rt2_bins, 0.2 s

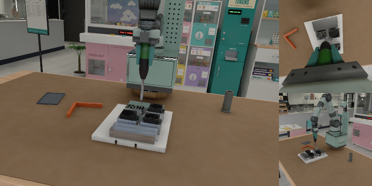R 355 9 254, 0 0 -100, 2 100 0, 37. Camera 1210 152 428, -93 -17 -33, -20 98 7

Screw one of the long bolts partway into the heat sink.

0 116 145 142 128 128 128 182
